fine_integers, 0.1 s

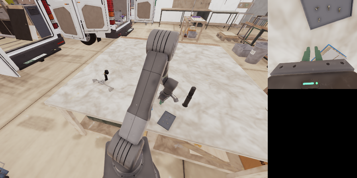R 432 -318 64, 13 8 -99, -51 86 0, 16. Base. Camera -86 -13 736, 73 -10 -68, -13 -99 0
43153,-31805,6368,-7940,28879,617,1576,0,0,0

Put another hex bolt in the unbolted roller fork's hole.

41421,-32765,6189,-5788,30936,113,1576,7,16,1
